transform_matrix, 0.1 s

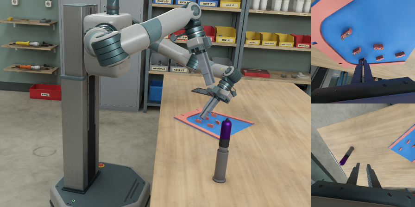R 585 -419 312, 40 -14 -90, 19 98 -6, 27. L 552 -54 35, -47 -45 -76, 76 -65 -9, 6. Base. Camera 641 -1650 632, -19 93 -33, 97 22 6
right matrix: -0.896 0.188 0.404 0.585 0.144 0.980 -0.135 -0.419 -0.421 -0.063 -0.905 0.312; gripper: 0.027
left matrix: 0.454 0.759 -0.467 0.552 0.621 -0.645 -0.445 -0.054 -0.639 -0.088 -0.764 0.035; gripper: 0.006
base: 0.000 0.000 0.000

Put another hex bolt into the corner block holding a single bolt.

right matrix: -0.896 0.188 0.403 0.585 0.144 0.980 -0.137 -0.419 -0.421 -0.065 -0.905 0.312
left matrix: 0.454 0.759 -0.467 0.552 0.621 -0.645 -0.445 -0.054 -0.639 -0.088 -0.764 0.033; gripper: 0.000
base: 0.000 0.000 0.001
